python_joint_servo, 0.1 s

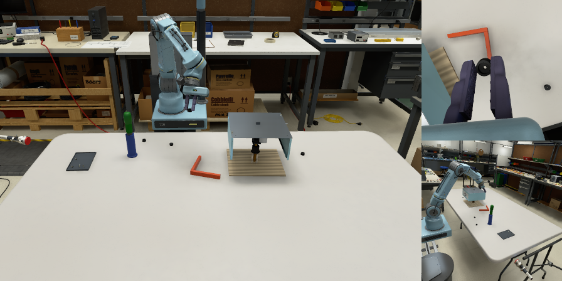R joints 7 26 34 93 -65 54 -127, 643 120 276, 55 -15 -82, -26 -97 1, 17. Torso joints 431. Base. Camera 1882 163 811, -87 4 -49, 4 100 1
arm.servo_j([0.120, 0.453, 0.598, 1.630, -1.136, 0.937, -2.224])
arm.gripper.move(0.017)
torso.move(0.431)
base.move(0.000, 0.000, 0.000)

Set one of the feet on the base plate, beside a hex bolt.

arm.servo_j([0.053, 0.524, 0.617, 1.526, -1.146, 0.958, -2.299])
arm.gripper.move(0.000)
